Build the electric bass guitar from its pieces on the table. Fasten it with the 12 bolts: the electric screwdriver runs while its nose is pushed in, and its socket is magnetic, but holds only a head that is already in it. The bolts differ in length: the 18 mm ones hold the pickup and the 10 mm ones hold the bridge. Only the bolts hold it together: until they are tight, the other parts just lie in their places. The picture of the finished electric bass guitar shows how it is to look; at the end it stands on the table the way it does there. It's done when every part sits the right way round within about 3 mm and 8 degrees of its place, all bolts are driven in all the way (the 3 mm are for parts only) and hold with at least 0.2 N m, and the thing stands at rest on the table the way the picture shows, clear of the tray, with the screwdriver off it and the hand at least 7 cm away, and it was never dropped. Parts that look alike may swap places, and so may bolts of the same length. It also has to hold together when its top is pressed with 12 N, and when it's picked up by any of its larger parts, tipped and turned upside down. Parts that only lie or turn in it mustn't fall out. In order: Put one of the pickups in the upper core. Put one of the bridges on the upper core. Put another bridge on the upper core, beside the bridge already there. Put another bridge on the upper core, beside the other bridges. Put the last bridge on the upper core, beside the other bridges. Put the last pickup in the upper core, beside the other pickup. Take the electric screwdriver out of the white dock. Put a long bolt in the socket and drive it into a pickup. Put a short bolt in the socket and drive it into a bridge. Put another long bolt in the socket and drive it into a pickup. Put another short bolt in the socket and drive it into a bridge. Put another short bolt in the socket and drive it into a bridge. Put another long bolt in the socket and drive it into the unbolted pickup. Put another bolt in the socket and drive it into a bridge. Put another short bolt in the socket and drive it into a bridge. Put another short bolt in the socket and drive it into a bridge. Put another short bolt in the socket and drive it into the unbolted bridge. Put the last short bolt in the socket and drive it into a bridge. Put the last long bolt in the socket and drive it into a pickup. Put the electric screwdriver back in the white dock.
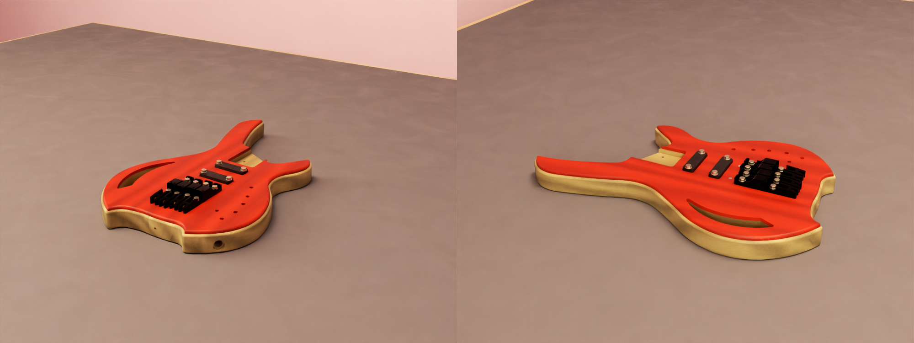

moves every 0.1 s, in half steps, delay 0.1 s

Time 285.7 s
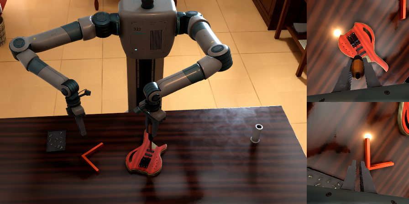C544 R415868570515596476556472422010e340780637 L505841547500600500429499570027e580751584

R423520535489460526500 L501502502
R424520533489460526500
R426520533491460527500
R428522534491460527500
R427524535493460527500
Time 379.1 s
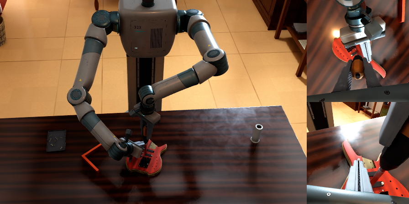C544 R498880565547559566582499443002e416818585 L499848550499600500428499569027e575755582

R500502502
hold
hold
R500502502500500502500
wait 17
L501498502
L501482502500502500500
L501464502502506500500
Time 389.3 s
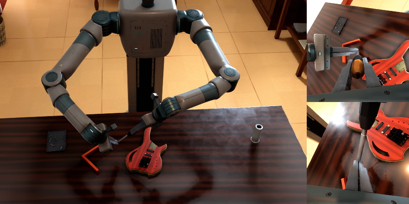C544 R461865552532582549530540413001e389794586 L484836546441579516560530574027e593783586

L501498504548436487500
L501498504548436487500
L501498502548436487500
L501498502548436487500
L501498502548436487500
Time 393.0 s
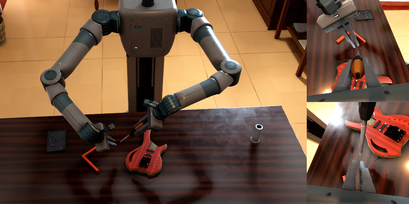C544 R457862549532583547520542412009e386790587 L488833545447584514496480598027e593769585

R452492501505540528500 L551502484488500456500
R450496504505542528500 L553510484488500456500
R451498508506542526500 L553516484486500455500
R452502511506542526500 L550522488486500455500
R454504511506542526500 L544528490488500456500
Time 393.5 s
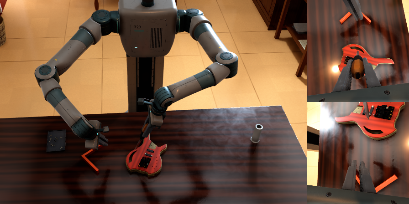C544 R447861550528586542486547413009e379786591 L499835542476597507491491599027e585757583

R453506513504542526500 L532528494489500460500
R455506514504544524500 L522526495491500469500
R453506515502544523500 L511524499494500482500
R455506516502544523500 L506520501
R455506516502544523500 L504514501
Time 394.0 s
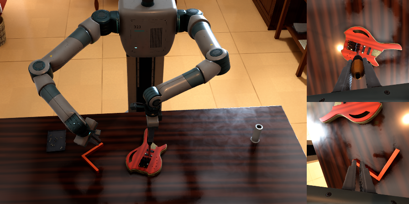C544 R437863552525590536451544424009e371784596 L504841540500600501490499599027e577755582

R455506516503544521500 L503508503
R455508514503544521500 L501504502
R453508515503544521500 L501502504
R453508515503544521500
R455508516501546521500
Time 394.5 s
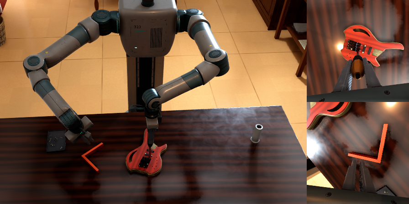C544 R427865554521593531424535446009e364782602 L504844540500600500490500599027e577756582

R455508514500546518500
R455510514500546518500
R455510514500546518500
R457510514500546518500
R457508516500546518500
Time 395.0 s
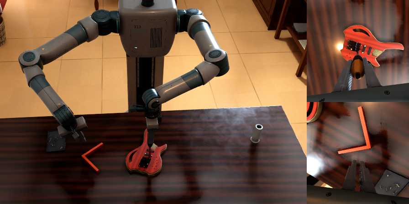C544 R417867557517595525406523475009e358781609 L504844540500600500490500599027e577756582

R457508516500546516500
R455508516498546516500
R457508516498548516500
R454508518498548516500
R456510518499548514500e479492526
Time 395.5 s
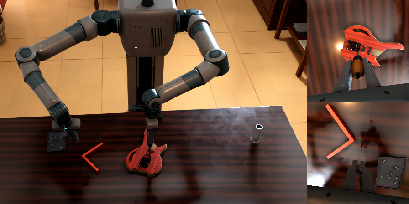C544 R408870560513597519401512508009e352780616 L504844540500600500490500599027e577756582

R454510518497548514500 Le492498500
R455510516497548514500
R455508516497548514500
R455508516495548511500
R455510516495548511500
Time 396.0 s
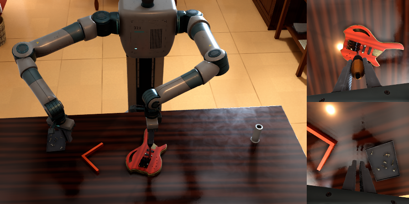C544 R398872562509599513409503542009e347778623 L504844540500600500490500599027e576755582

R453510513495548511500
R455512514495548511500
R455514514495548511500
R457516514494548509500
R459518515494548509500
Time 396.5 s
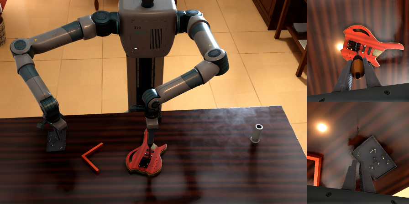C544 R388875565505600507429498571009e343779630 L504844540500600500490500599027e576755582

R461522515492548508500e490498522
R466526514492546508500
R475528508492542506500
R484530506495532505500
R493526502497520503500
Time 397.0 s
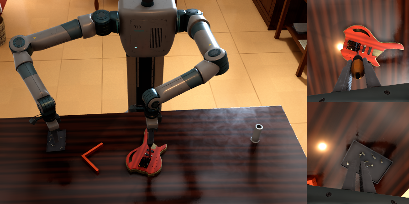C544 R381881567501600501457500590009e341779635 L504844540500600500490500599027e576755582

R498522501
R501516502
R501510502
hold
hold
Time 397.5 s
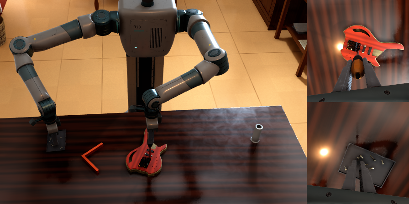C544 R380885567500600500462500593009e342780634 L504844540500600500490500599027e576755582

hold
R501498502
hold
hold
hold
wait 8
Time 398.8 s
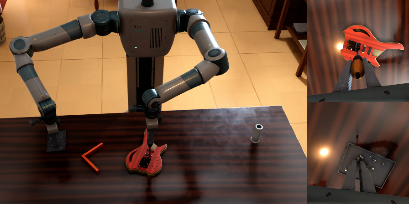C544 R380886567500600500462500593009e342780634 L504844540500600500490500599027e576755582

hold
hold
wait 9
R502498500 L502498500
R500502500 L502500500
R500504500 L502504500
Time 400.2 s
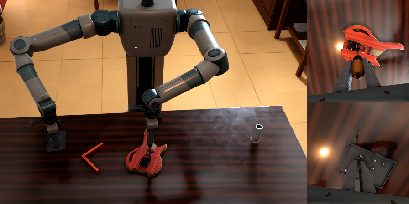C544 R380886567500600500462500593009e342780634 L504844540500600500490500599027e576755582

R500508500498502500500 L502506500
R500508500 L504506501
R500508502 L503504503
R501504502500500500500
R501502502
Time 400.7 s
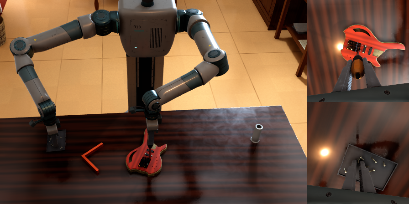C544 R380888567500600500463501593009e342781634 L504846540500600500490500599027e576756582

hold
hold
R502498500500500500491
hold
hold
hold
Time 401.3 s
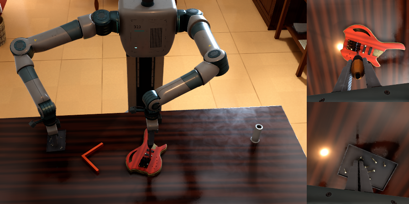C544 R380888567500600500463500593002e342781633 L504846540500600500490500599027e576756582

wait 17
L501498502
L500502502
hold
L500502500
L500500498
hold
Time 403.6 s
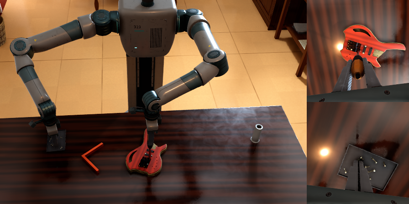C544 R380888566500600500463500593002e342781633 L504846540500600500490500599027e576757581

L502500500
L501500502
hold
hold
hold
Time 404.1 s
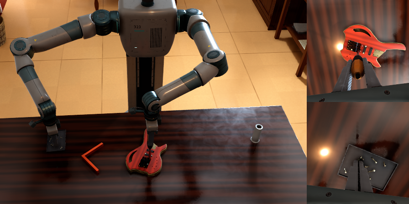C544 R380888567500600500463500593002e342781633 L504846540500600501490499599027e576757581

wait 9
L501500502
L503500505
hold
L504500507
L500498506
L500498502
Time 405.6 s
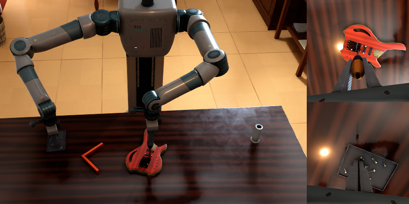C544 R380888567500600500463500593002e342781633 L504847540500600500490500599027e576757582

hold
L504496501
L503496503
L500496506
L499498504
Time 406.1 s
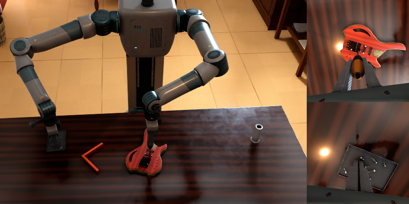C544 R380888566500600500463500593002e342781633 L504847540500600500490500599027e576757582

L500498500
hold
L502498500
hold
L501498504
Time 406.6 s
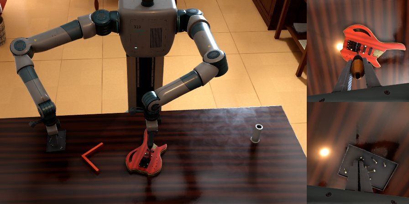C544 R380888566500600500463500593002e342781633 L504847540500600501490499599027e576757581

hold
hold
L501498502
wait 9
R505490503498496500500 L501500502
R512470503496492499500 L501504502
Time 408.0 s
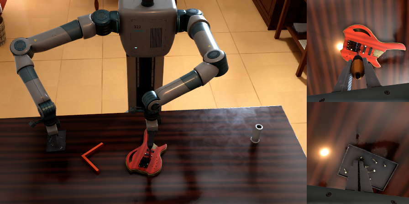C544 R380888567500600500462500593002e342781633 L504847540500600500490500599027e576757581

R533454502494482499500 L501508502
R562448499490472498500 L501510502
R591456498488464497500 L501510502
R609468494486458499500e514498470
R617476492484458498500
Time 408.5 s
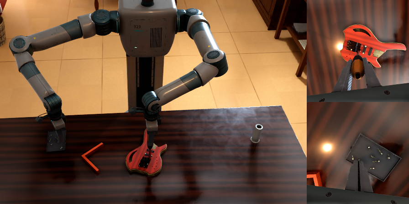C544 R393879566502600493445507583002e342779633 L504847540500600500490500599027e576757581

R623482494484456498500 L501508502
R625488496484456498500
R624490498484456500500e532516444
R624490498484456500500
R623490496481458501500
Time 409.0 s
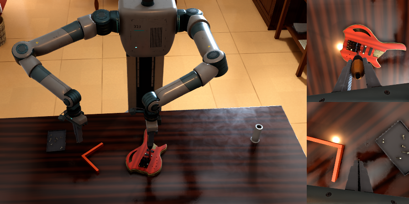C544 R418877565506598482422516560002e348782623 L504848540500600500490500599027e575758581

R623490494481458503500 L503506503
R625492494481458503500e557520428 L501506502
R626492492480458505500 L501508502
R623490494480458505500
R623490496480458507500e575522424
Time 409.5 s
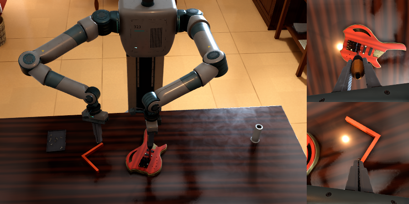C544 R444876563510595471407519531002e360787608 L504848540500600501490499599027e575758581

R625490496480458507500
R627490496479458509500
R625492494479460509500e597520425
R625494496479460509500 L503506503
R623494496479460511500
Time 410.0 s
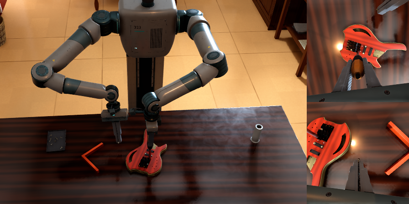C544 R470874562514591461401515499002e378791592 L504848540500600501490499599027e575758581

R622498497478460513500e611518437
R620504497478462513500 L501508502
R610512497478464513500
R592524496481468512500e593522467
R566532498485476509500
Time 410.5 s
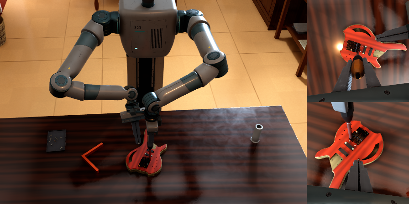C544 R493876561517586452404503471002e401796581 L504848540500600501490499599027e575758581

R539530499
R516524500 L501508502
R506514501
R501508502
R501504502
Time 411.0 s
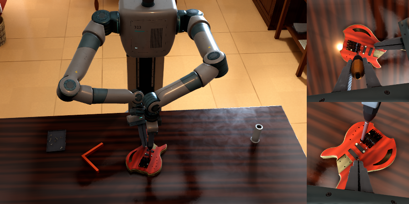C544 R498881561519585450406501466002e406799581 L504848540500600501490499599027e575758581

hold
hold
R500500502
hold
hold
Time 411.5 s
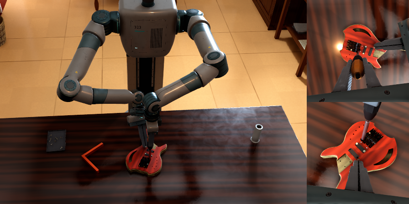C544 R498881561519585450406501466002e406799581 L504848540500600501490499599027e576758581

hold
R500500500 L501504502
L501498502
L501494502
hold
hold
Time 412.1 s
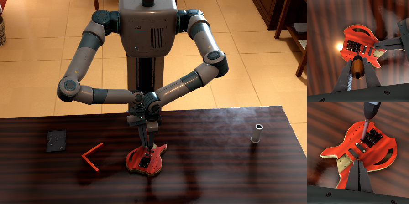C544 R498881561519585450406501466002e406799581 L504848540500600500490500599027e576758581

hold
hold
hold
hold
hold
hold
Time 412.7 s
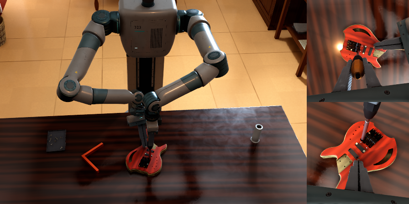C544 R498881561519585450406501466002e406799581 L504848540500600500490500599027e576758581

L501498502
L501480502500502500500
L501460502501504502500
L497448503501514511500
R500498502500498502500 L493452504503524519500
R497484505498494501500 L488466507504534526500
R492468506498490501500 L486472507503536528500
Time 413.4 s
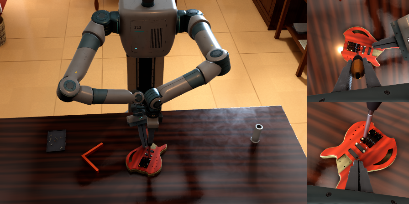C544 R498881561519585450406500465002e406799581 L503841540493600502499498600027e581756583

R475456502496480501500 L482472508503538530500
R453454497493470502500e426444515 L477470509501538531500
R435458488489462503500 L475472510499538531500
R426464484487460503500e391436539 L472476512496536532500
R422468483487458503500 L472478512496536532500
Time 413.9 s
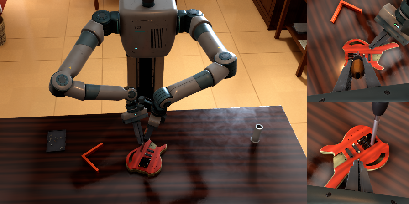C544 R490873560526583450414497449002e390789584 L499836542473596507527500596027e589762584

R422470481485458502500 L472480514496536534500
R422474483485458502500e390462569 L470480513494536533500
R424476483483458502500e391482580 L469482515492534533500
R426478482483460502500e398496588 L469484515490534533500
R428480482481462501500e408502586 L470488513487532534500
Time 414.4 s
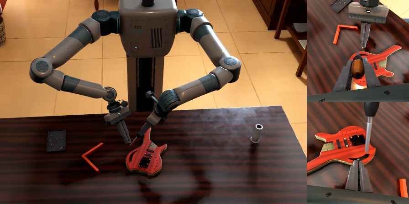C544 R474868556540578452434488426002e367781599 L493832544454588513549513586027e594771585

R438484485483468502500 L472494512488528530500
R450490487485474500500e447496557 L477502509489522526500
R469490490490484500500 L482504508493516519500
R484494496 L486510507
L490512508
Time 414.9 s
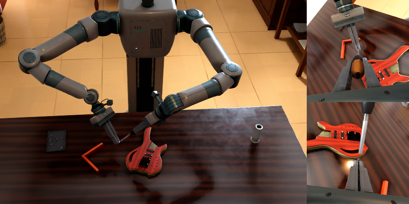C544 R462865552549573453449480416002e356781611 L487832546441579516559529575027e595779587

L492508506
L497504503
hold
L501500502
L501498502
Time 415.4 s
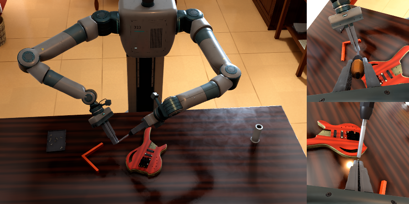C544 R462865552549573452450479416002e356781611 L486834546440579516560530574027e594781587

R501496502
hold
hold
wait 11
L497498503
L495498505
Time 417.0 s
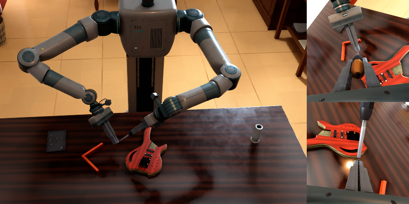C544 R462865552549573452450479416002e356781611 L486834546440579516560530574027e594781587

L493500504
L497502505
L499502504
L501500504
L501498504
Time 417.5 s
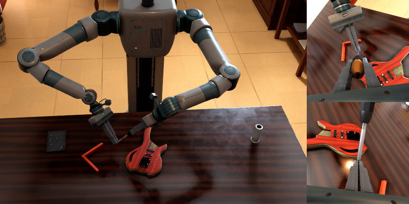C544 R462865552549573453450479416002e356781611 L484835546440578516560530574027e594781586

hold
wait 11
L501498502496506501500
L501498504486518505500
L501498504475534508500
L501498504465548510500
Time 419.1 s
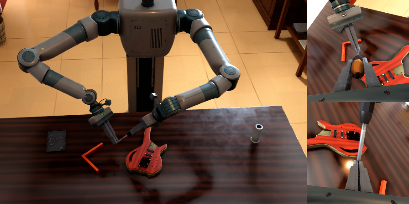C544 R462865552549573453450479416002e356781611 L484835546440579516563534570027e594782586

L501498502458558512500
L499500504453562513500
L501500504453564515500
L501498504451564515500e494514500
L501498502451564515500
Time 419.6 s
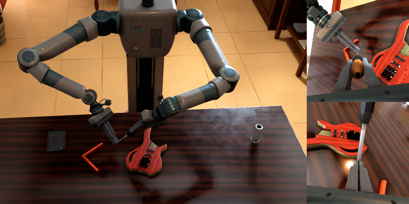C544 R462865552549573453450479416001e356781611 L484835546440578516579556524027e593786587

L500498502452564513500
L500498502452564513500
L500498502452564513500
L501498504464548512500
L501498504484522506500
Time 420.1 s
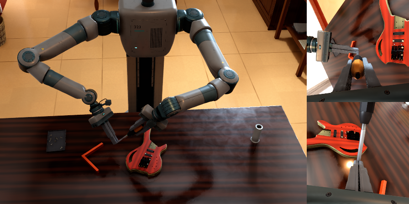C544 R462865552549573452450479416001e356780611 L484835546440578516572561467027e592788587

L501498504500500500500
L501498504509490498500
hold
hold
L501498504502498500500
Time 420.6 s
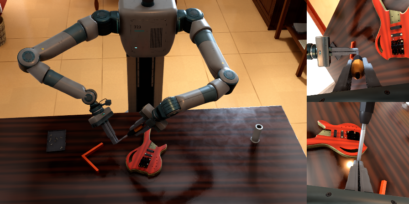C544 R462865552549573453450479416002e356780611 L484835546440578516571561465027e592788587

hold
hold
hold
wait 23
R504498501500500500514
R504498501500500500508
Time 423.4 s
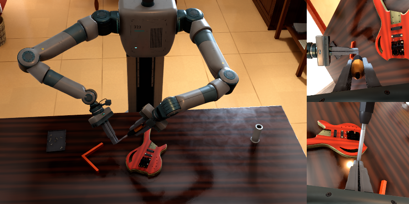C544 R462865552549573453450479416003e356780611 L484835546440578516571561466027e593788587

hold
hold
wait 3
R491492510502502500500 L511486499499500498500
R479482519505506497500 L522474495498500493500
R467480525512514495500 L532470487494500482500
